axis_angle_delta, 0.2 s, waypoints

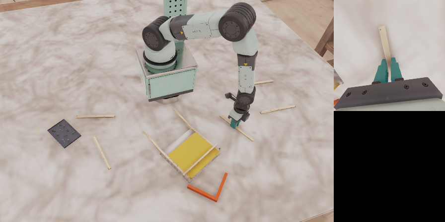R 330 251 19, 0 0 -100, -42 91 0, 13. Camera 901 -280 1010, -59 19 -78, 30 95 0

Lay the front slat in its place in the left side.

position: 0.0 0.0 2.3; rotation: -0.63 -0.66 0.41 1.2; gripper: 0.9
